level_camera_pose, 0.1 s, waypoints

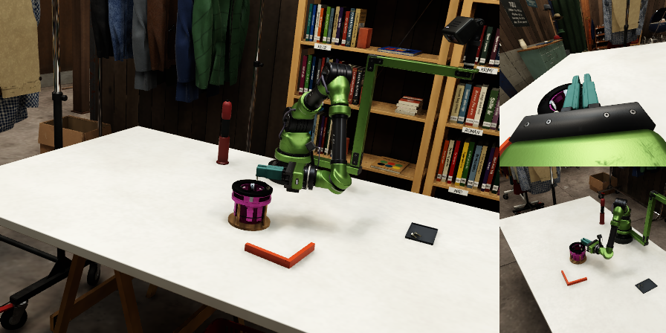R 79 492 1420, -98 2 19, 19 0 98, 8. Camera 633, 3 32 95, 100 -9 0
R520623605402502519519500598008

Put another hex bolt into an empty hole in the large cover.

R520623605402502518518500598000
